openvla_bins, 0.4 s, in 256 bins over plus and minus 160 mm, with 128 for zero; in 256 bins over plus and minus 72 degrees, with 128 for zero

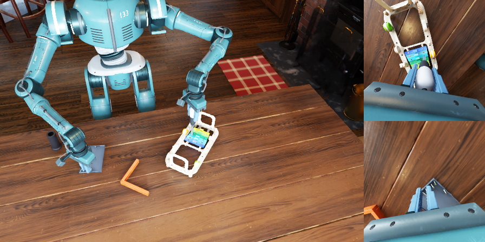R -410 205 1234, -3 69 72, -88 -37 32, 12. L 50 -24 1277, -2 69 72, -55 -61 57, 34. Base. Camera 1074, 2 -69 -72

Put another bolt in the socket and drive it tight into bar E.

128 128 128 128 128 128 29 129 127 129 128 128 128 0 128 128 128
